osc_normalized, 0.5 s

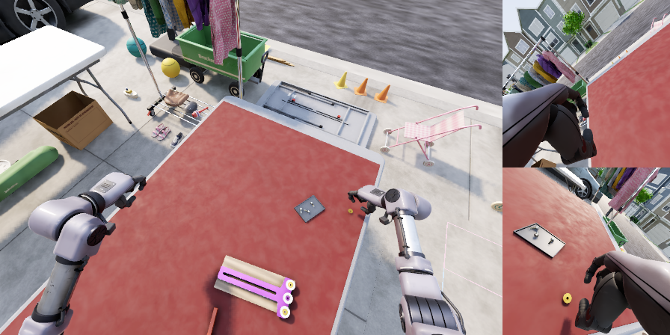R 552 -440 817, 0 0 -100, 86 51 0, 15, tips 15 25 108, 23 67 110, 5 44 74, -11 40 66, -27 38 60. L 509 359 1028, 26 0 -97, -91 35 -24, 9, tips 16 -29 108, 22 -63 110, 5 -43 74, -11 -40 66, -27 -37 59. Base. Head 0 58. Camera 229 0 1627, 53 0 -85, 0 -100 0

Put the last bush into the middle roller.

[-0.025, 0.040, -0.289, 0.000, 0.000, 0.000, 0.69, 0.000, 0.000, 0.000, 0.000, 0.000, 0.000, 0.000, 0.000, 0.000, 0.000, 0.000, 0.000, 0.000, 0.000, 0.000, 0.000, 0.000, 0.000, 0.000, 0.000, 0.000, 0.82, 0.000, 0.000, 0.000, 0.000, 0.000, 0.000, 0.000, 0.000, 0.000, 0.000, 0.000, 0.000, 0.000, 0.000, 0.000, 0.000, 0.000, 0.000, 0.000, 0.000]
